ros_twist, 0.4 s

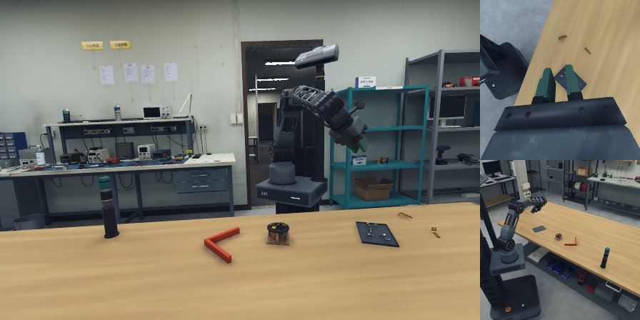R 350 414 278, -55 42 -72, 40 89 22, 20. Base. Camera 1223 519 369, -82 -56 -15, -56 83 -4

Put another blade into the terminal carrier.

twist: {linear: {x: 0.018, y: -0.014, z: -0.001}, angular: {x: 0.02, y: 0.00, z: -0.03}}
gripper: {position: 0.020}
cmd_vel: {linear: {x: 0.096, y: 0.010}, angular: {z: 0.567}}
